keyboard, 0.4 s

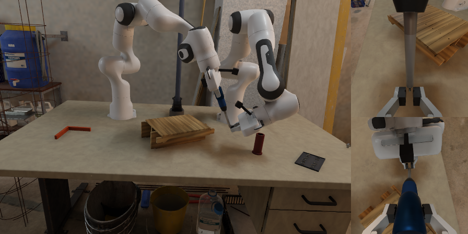R 198 223 968, 40 91 -7, -25 3 -97, 37. L 280 380 953, -85 51 15, 17 0 99, 10. Camera 515, 2 33 94, 100 -5 0

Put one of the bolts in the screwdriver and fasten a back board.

R> a2 r4 w1 x10 L> d18 r9 s3 l1
